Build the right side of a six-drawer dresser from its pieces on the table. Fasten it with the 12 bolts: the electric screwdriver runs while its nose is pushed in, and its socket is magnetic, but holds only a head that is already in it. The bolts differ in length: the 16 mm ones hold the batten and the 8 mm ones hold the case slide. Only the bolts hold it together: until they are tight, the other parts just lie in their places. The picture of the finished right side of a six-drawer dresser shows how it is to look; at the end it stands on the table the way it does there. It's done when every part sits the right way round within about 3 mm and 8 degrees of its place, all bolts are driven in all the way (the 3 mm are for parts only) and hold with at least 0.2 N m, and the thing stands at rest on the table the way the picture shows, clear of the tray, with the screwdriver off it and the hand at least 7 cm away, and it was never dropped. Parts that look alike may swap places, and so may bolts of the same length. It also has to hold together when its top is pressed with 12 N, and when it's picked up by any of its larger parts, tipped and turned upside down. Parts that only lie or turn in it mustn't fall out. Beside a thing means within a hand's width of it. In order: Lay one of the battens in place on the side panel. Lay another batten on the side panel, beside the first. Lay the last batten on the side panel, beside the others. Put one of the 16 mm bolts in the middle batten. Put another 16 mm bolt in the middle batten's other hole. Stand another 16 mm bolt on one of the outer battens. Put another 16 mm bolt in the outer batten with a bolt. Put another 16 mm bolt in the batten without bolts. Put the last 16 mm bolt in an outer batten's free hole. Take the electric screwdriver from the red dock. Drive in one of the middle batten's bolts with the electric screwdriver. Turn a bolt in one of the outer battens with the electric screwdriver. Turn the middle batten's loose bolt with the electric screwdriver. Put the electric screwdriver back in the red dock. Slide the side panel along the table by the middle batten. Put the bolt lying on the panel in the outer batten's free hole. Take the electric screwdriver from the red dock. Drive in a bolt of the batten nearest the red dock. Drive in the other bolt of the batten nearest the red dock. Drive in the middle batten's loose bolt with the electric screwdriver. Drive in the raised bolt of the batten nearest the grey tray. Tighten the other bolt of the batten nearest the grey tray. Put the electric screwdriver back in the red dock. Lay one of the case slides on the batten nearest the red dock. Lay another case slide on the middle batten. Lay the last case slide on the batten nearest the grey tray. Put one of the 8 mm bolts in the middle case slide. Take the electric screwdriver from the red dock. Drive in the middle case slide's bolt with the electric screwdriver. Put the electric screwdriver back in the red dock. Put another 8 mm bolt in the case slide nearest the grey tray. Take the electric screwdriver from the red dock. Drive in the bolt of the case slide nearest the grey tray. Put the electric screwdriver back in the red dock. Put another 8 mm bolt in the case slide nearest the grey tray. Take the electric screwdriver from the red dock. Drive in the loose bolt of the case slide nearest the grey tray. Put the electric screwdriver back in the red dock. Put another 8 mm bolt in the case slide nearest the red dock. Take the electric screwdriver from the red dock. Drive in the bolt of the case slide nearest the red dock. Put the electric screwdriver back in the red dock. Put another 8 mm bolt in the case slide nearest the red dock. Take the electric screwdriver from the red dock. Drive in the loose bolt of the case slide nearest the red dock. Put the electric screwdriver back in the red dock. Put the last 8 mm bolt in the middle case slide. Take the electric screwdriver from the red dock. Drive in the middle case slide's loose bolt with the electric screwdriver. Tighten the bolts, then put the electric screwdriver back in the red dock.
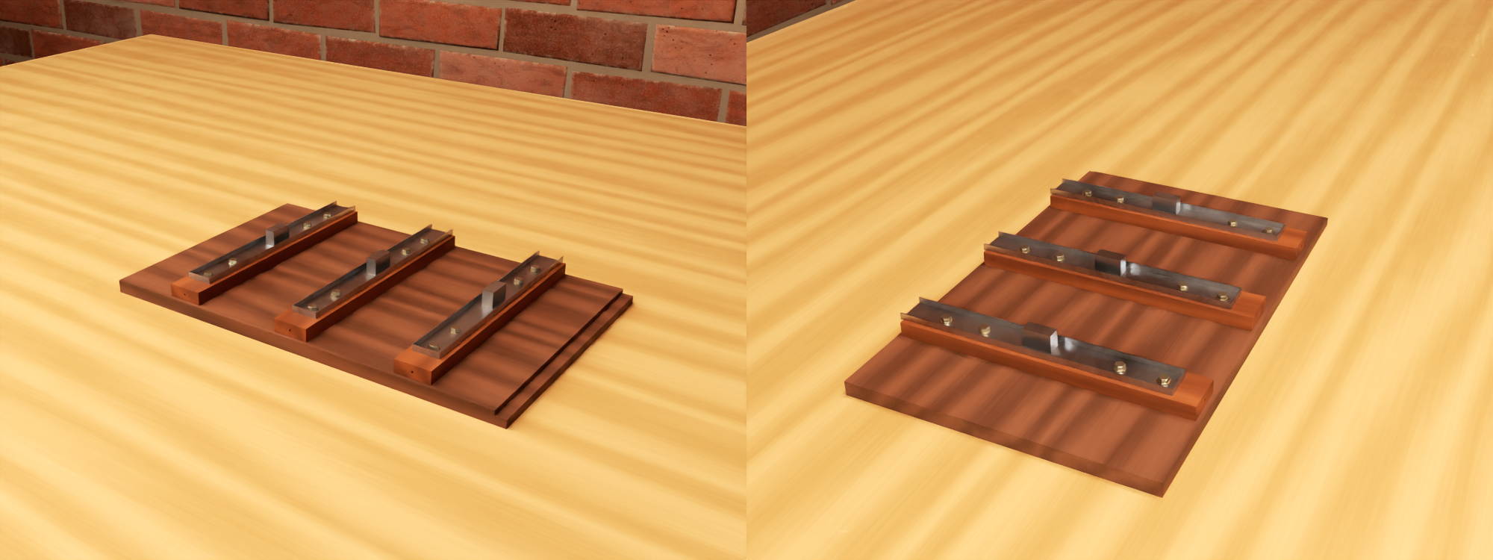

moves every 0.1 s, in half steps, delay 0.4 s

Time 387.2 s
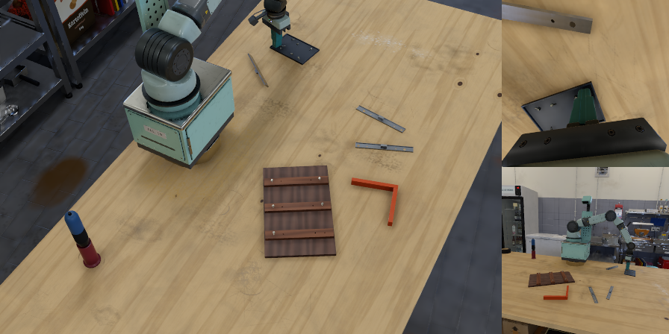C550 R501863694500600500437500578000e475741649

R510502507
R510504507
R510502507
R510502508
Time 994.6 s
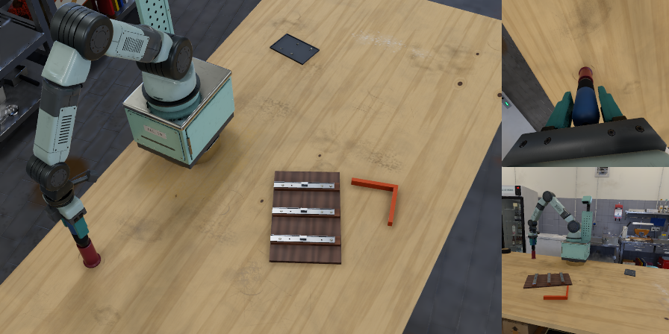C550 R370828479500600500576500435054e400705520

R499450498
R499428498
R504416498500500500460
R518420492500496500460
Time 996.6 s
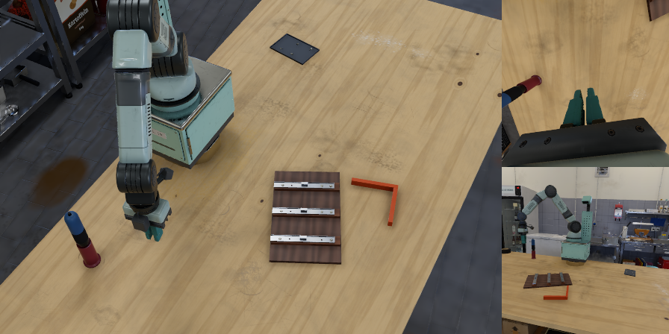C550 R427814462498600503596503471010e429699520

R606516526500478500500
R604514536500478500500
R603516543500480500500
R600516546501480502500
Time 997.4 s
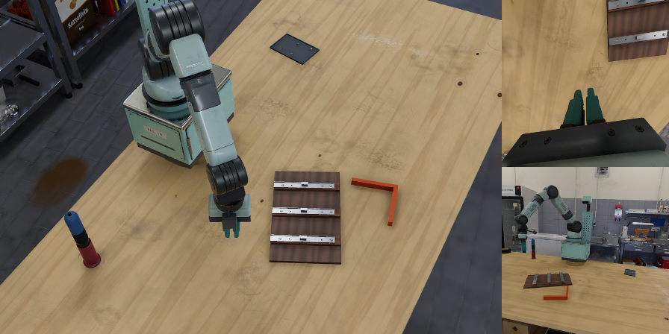C550 R473820468496600503600504501010e451704519

R598516552501480502500
R595516560500480500500
R588516568500480500500
R577514577501480502500
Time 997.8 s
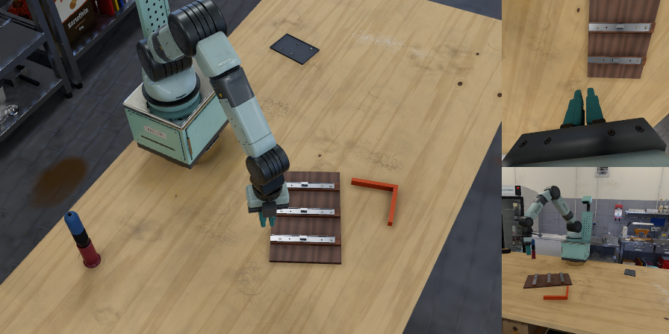C550 R494824478495600504599505515010e462707521

R571514582501480502500
R567514588500480500500
R565516589500480500500
R567516593501480502500
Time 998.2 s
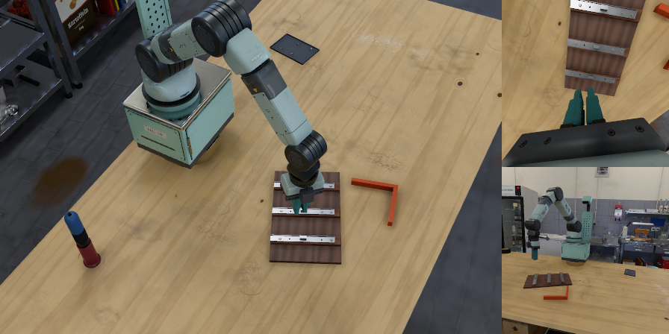C550 R514827490493600503595506529010e473711526

R564514587501480502500
R564514587501480502500
R563514590500480500500
R560516598500480500500
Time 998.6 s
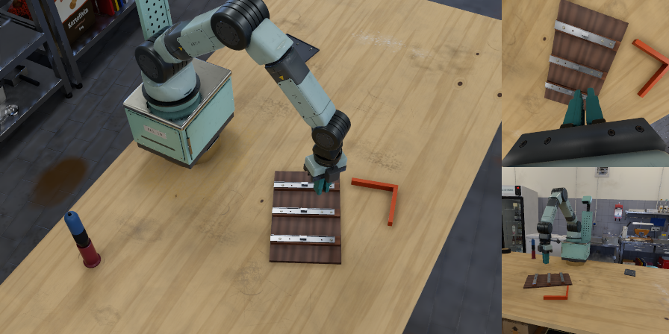C550 R528830508492600502590506543010e483713534

R551516602500480500500e534520541
R538514608501480502500
R527514607501482502500
R520514612501480502500
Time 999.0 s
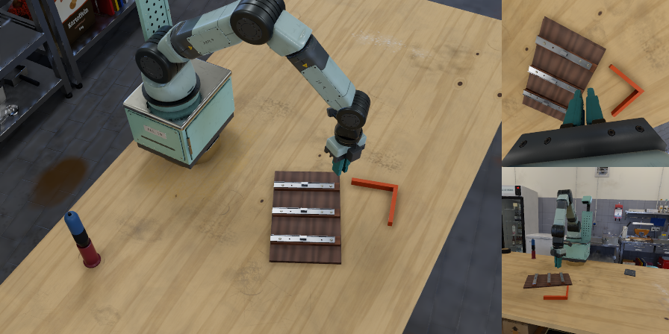C550 R542833526490600501583507555010e492717543

R515514610500480500500
R514514612500480500500
R513514611501482502500
R513514611501482502500
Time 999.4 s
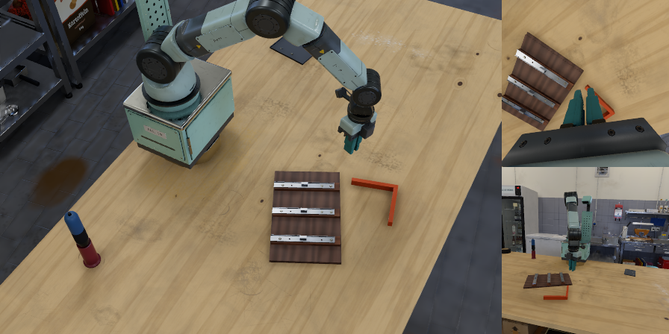C550 R550836548489599500574508566010e499720553

R514514612501482502500
R513516611500482500500
R510516610500482500500
R500516610501480502500
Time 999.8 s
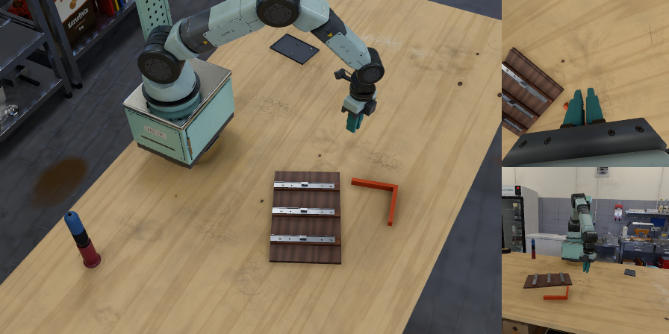C550 R554839570488599498565509576010e504722565

R489514611501480502500
R477514609500480500500
R468514609500482500500
R463514607498482501500
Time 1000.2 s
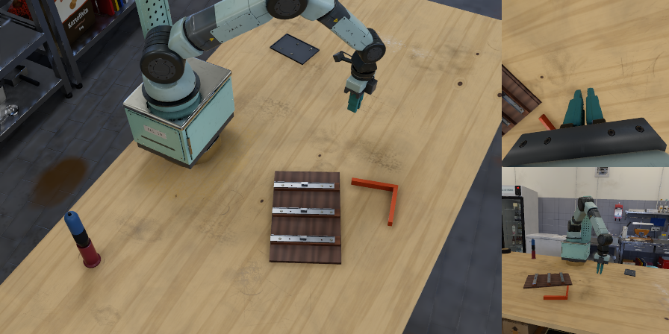C550 R557842593488599497554509584010e507727578

R462512605498482501500
R461514603501482502500
R462514601501482502500
R460514604501482502500e490524560
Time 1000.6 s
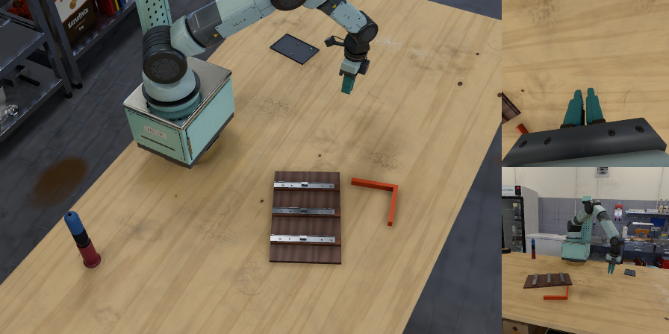C550 R553845616488599495542510590010e508730592

R460514604500482500500
R454514602500482500500
R447514597498482501500
R436514595499480503500
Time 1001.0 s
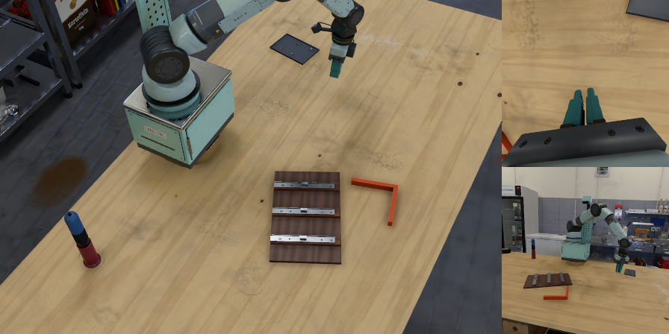C550 R545848638487599493529511595010e506734606

R431514589501482502500
R426514584500482500500
R427514582500482500500
R433516575498484501500
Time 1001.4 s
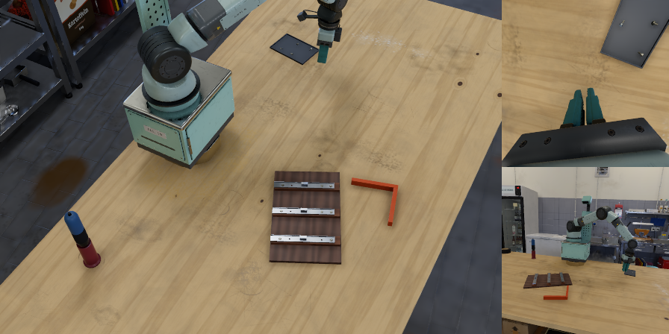C550 R536851659488599491517511598010e502739619

R439514568498486501500e473526543
R451512556500488500500
R461512544501490502500
R475518527
